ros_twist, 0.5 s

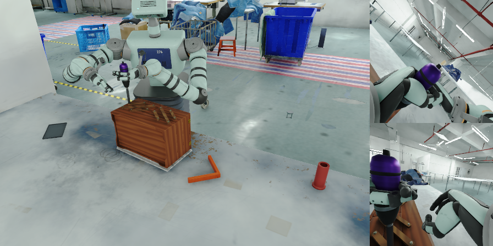R 612 -75 285, -1 70 -72, 92 28 26, 5, tips 15 27 90, 15 52 91, 6 36 62. L 563 -79 348, 27 -96 7, -96 -26 4, 0, tips 11 -38 97, 17 -26 97, 5 -37 69. Base. Camera 1683 390 750, -86 -13 -49, -13 99 -4

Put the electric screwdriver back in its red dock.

right_twist: {linear: {x: 0.000, y: 0.000, z: 0.000}, angular: {x: 0.00, y: 0.00, z: 0.00}}
right_gripper: {position: 0.005}
right_thumb: {thumb_x: 0.000, thumb_y: 0.000, thumb_z: 0.000}
right_index: {index_x: 0.000, index_y: 0.000, index_z: 0.000}
right_middle: {middle_x: 0.000, middle_y: 0.000, middle_z: 0.000}
left_twist: {linear: {x: 0.000, y: 0.000, z: 0.000}, angular: {x: 0.00, y: 0.00, z: 0.00}}
left_gripper: {position: 0.000}
left_thumb: {thumb_x: 0.000, thumb_y: 0.000, thumb_z: 0.000}
left_index: {index_x: 0.000, index_y: 0.000, index_z: 0.000}
left_middle: {middle_x: 0.000, middle_y: 0.000, middle_z: 0.000}
cmd_vel: {linear: {x: 0.000, y: 0.000}, angular: {z: 0.000}}
